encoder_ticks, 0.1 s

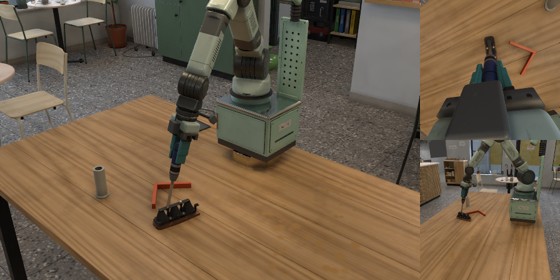R joints -24 31 -10 113 -9 21 37, 487 77 222, 28 -7 -96, -24 -97 0, 31. Camera 1294 986 883, -65 -62 -45, -69 73 -1
1777,2402,1937,3334,1949,2291,2473,31

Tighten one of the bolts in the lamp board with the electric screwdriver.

1619,2394,1796,3438,1892,2151,2583,0
